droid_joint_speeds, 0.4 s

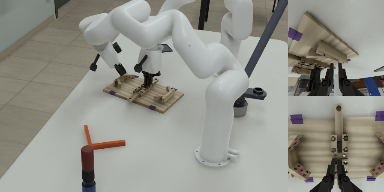R joints 25 8 16 140 2 27 -31, 385 -41 63, 3 10 -99, 94 -35 -1, 6. L joints 24 50 11 70 20 78 51, 520 -66 83, -48 -26 -84, 45 -89 2, 11. Camera 65 1464 896, 19 -84 -51, -97 -24 4

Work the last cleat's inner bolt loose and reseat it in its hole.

[0.00, 0.00, 0.00, 0.00, 0.00, 0.00, 0.00, 1.00, 0.00, 0.00, 0.00, 0.00, 0.00, 0.00, 0.00, 0.88]
